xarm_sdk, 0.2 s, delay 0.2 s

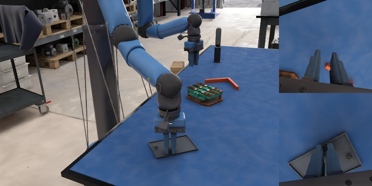R 528 -511 22, 0 -1 -100, -91 -42 0, 11. L 365 168 97, 0 -1 -100, 44 90 -1, 22. Base. Camera 852 -1228 559, -47 79 -39, 87 49 -6
right.set_servo_cartesian([528.1, -511.3, 22.2, -179.9, -0.5, -65.3])
right.set_gripper_position(96)
left.set_servo_cartesian([365.0, 167.7, 96.9, -179.7, 0.1, 154.2])
left.set_gripper_position(202)
base.move(0.0, 0.0, 0.0)

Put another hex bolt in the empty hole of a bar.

right.set_servo_cartesian([527.5, -484.8, 50.4, -177.3, -14.1, -64.7])
right.set_gripper_position(3)
left.set_servo_cartesian([364.9, 167.9, 97.0, -179.7, 0.1, 154.2])
base.move(0.0, 0.1, 0.0)
